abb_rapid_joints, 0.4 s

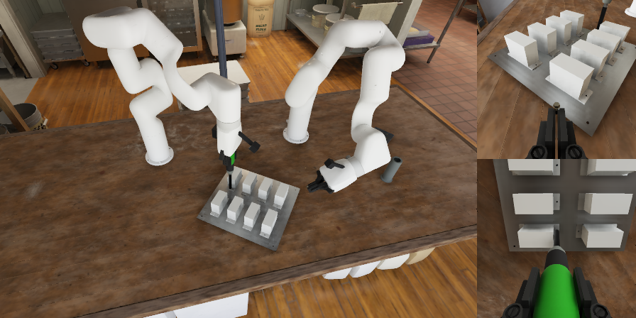R joints 42 -14 4 138 1 56 -7, 325 -53 953, 0 0 -100, 79 -61 0, 34. L joints -43 21 27 137 59 65 -151, 437 243 838, 2 -90 -44, -100 -3 2, 2. Camera 989 -172 1624, -68 16 -71, 22 98 0
T_ROB_R: MoveAbsJ [42.1,-14.2,4.1,137.8,0.9,56.2,-6.9], vmax, fine, tool0;
T_ROB_R: g_MoveTo 34.4;
T_ROB_L: MoveAbsJ [-43.3,21.2,26.9,137.2,59.0,65.2,-150.8], vmax, fine, tool0;
T_ROB_L: g_MoveTo 2.0;

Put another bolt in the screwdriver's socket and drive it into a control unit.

T_ROB_R: MoveAbsJ [42.1,-14.1,4.0,138.7,1.3,55.1,-7.2], vmax, fine, tool0;
T_ROB_R: g_MoveTo 0.0;
T_ROB_L: MoveAbsJ [-39.7,32.8,30.3,129.3,64.1,66.4,-152.7], vmax, fine, tool0;
T_ROB_L: g_MoveTo 0.2;
